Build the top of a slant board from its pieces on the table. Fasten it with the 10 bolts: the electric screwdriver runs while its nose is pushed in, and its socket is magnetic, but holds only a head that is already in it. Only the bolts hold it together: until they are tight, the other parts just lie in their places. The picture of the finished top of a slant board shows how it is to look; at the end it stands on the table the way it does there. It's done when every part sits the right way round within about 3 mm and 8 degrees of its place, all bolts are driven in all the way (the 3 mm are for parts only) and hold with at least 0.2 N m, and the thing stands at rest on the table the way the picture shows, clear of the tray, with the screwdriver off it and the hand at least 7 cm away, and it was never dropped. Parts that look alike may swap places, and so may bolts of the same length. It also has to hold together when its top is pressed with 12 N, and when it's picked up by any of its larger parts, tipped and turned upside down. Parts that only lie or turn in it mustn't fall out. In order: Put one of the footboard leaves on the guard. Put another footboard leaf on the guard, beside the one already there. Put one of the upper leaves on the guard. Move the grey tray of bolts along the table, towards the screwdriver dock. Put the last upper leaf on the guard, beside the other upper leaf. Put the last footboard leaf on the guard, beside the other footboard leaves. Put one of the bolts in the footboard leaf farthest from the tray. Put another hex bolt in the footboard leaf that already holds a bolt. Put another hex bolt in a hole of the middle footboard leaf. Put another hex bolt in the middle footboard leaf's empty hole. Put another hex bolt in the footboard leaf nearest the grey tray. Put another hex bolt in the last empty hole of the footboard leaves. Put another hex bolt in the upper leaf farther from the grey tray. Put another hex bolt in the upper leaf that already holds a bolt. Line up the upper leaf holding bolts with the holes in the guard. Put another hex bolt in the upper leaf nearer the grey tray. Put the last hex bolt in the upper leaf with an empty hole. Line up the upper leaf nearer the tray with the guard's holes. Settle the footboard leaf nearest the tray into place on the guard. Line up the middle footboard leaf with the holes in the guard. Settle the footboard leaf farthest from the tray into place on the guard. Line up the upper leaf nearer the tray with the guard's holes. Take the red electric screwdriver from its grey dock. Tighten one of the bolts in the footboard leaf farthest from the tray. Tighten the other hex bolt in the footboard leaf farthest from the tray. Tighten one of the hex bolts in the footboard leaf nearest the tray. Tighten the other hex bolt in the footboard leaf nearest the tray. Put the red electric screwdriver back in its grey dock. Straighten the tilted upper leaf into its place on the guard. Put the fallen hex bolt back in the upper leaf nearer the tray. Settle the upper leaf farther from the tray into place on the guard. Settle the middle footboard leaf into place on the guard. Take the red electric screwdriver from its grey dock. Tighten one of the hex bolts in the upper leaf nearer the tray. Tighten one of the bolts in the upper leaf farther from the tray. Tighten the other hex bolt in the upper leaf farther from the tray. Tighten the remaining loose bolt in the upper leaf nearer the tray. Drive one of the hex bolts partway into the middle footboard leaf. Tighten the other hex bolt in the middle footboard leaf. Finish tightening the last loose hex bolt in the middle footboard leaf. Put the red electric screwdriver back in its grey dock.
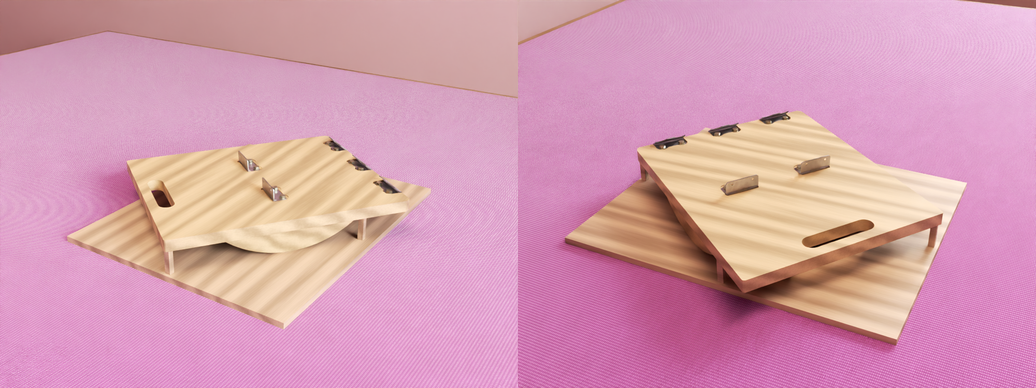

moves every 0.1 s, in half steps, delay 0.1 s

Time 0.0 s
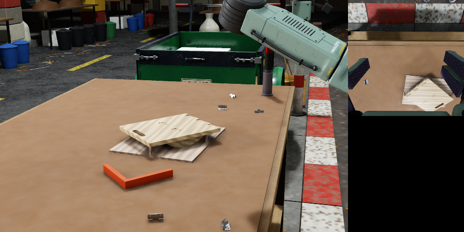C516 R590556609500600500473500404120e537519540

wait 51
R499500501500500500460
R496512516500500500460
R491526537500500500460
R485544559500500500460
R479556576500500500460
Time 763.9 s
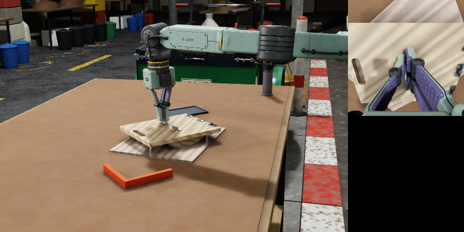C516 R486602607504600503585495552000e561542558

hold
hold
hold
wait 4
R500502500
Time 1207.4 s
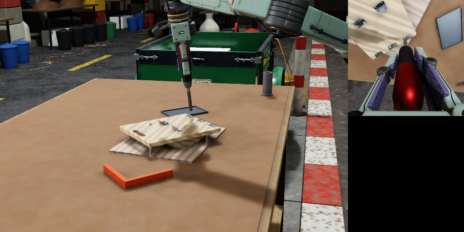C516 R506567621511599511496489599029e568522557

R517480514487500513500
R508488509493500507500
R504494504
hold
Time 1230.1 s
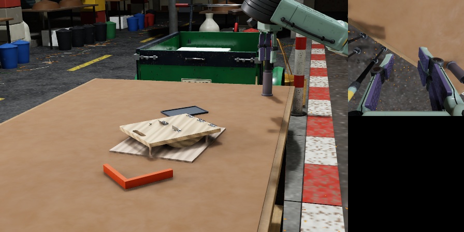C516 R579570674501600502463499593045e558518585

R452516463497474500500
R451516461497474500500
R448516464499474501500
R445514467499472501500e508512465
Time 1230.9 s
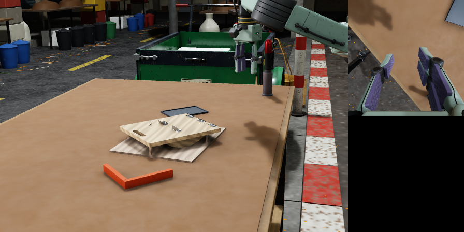C516 R558577659502600500430501572045e562522568

R447514465500472500500
R445514467500472500500
R450512465500474500500
R451514464497474500500
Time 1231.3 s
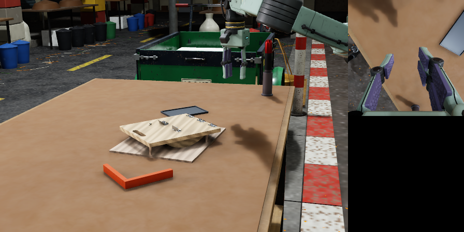C516 R546580651502600500417501556045e564523563

R451516464497474500500
R450516465500472500500
R447516463500472500500
R447516463500474500500
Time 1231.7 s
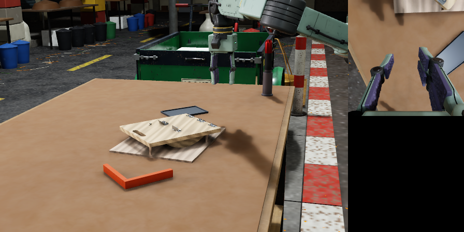C516 R536583644502600500408502539045e566524559

R450516463500474500500e503514486
R454514461499474501500
R454514458497472500500
R452514463500472500500
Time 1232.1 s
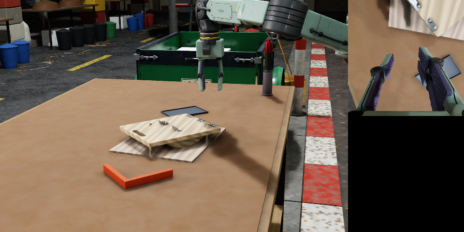C516 R525586636503600500402503520045e567526556

R451516464500474500500
R450518463500474500500
R448516461500472500500
R448514461500472500500
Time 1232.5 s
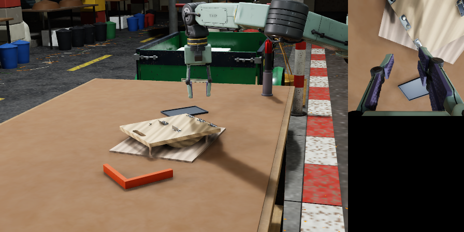C516 R515590628503600501400503501045e567528555

R447512463500474500500
R448514464499474499500
R450514463497474500500
R451516464499474501500
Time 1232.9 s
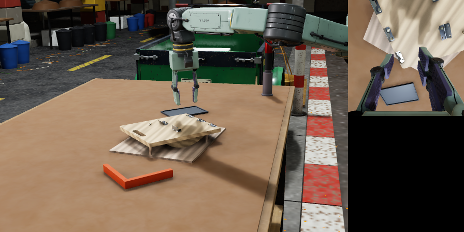C516 R504593620504600501402505481045e566530556

R450514465501474501500
R451516467500474500500
R457516473500476500500
R462514475500478500500
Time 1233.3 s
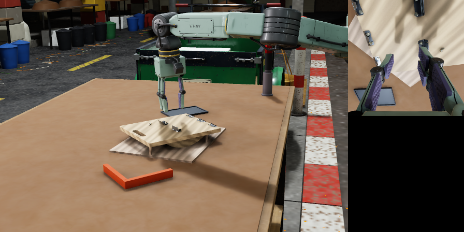C516 R493596612505600502407505462045e563533558

R468510476499482501500
R472508480499484501500
R485504490
hold
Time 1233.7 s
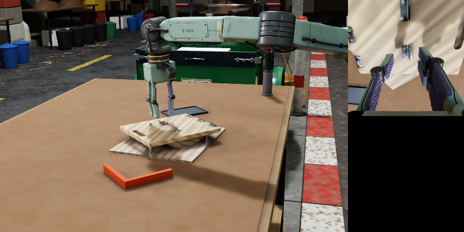C516 R486598607505600502414505450045e561535560

hold
R500500500
hold
hold
hold
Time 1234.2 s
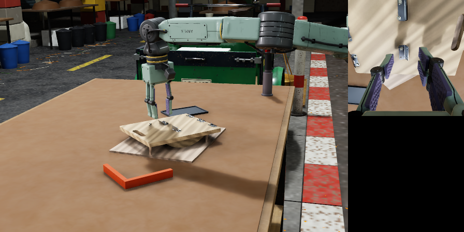C516 R485599607504600502414505449045e561535561

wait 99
R499500499500508500500
R499500499501526501500
R500502497503542503500
R499504496503552503500
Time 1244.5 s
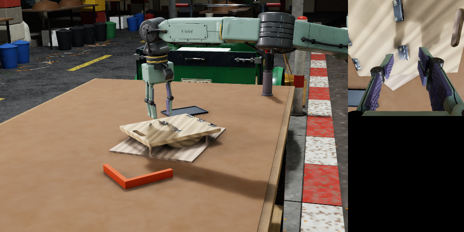C516 R485599607504600502409505459045e561535560

R499504496504556501500
R499502499506558503500
R499502499506558503500
R497502497504560501500
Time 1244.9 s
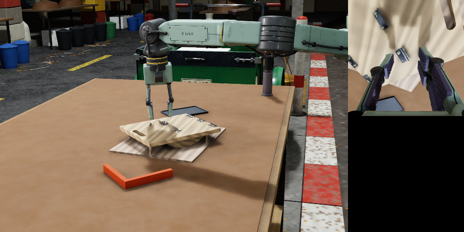C516 R485599606503600504400503500045e562537559

R497502497504558501500
R496502499504558501500
R497502497504558501500
R497502500504558499500
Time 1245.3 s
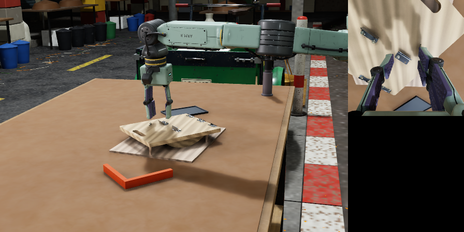C516 R484600605505600506409502541045e561539559

R497504500504558499500
R497504500504556499500
R499504499504552499500
R499502501504544499500
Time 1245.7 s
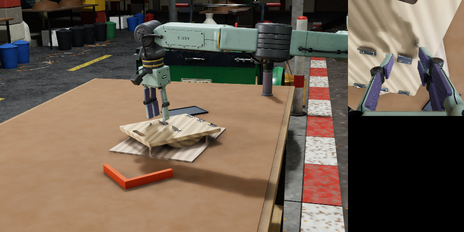C516 R484600605509599506434501575045e560541561

R500502503501530499500
hold
hold
hold
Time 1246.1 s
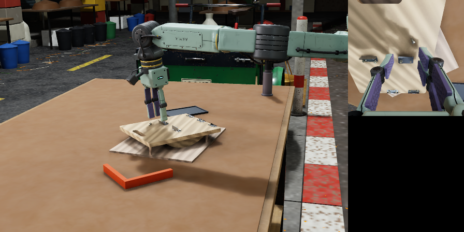C516 R484601606510599506448500586045e559542563

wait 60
R500500500501500499497
R506504503504500496507
R513508507506500492500
R513510507503500492500
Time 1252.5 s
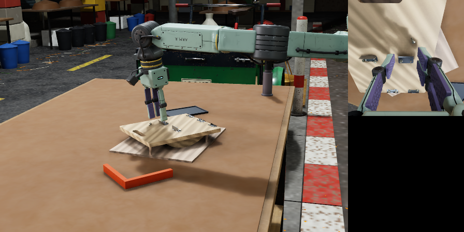C516 R484601606512599507448500585042e559543563

R508512506503498494500
R504514501
R501514499501500499500
hold
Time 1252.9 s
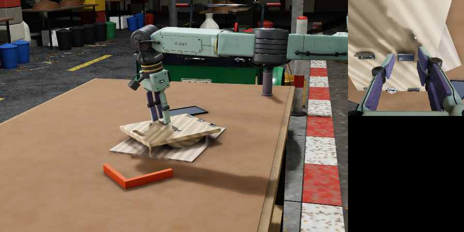C516 R486603607516598510447500585042e558545563

hold
hold
hold
hold
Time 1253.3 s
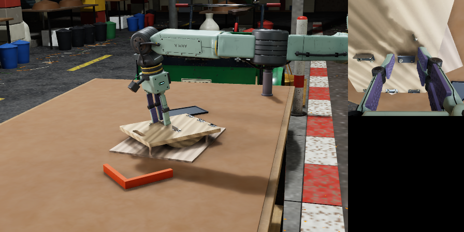C516 R486604607516598510447500585042e558545563

hold
hold
hold
hold
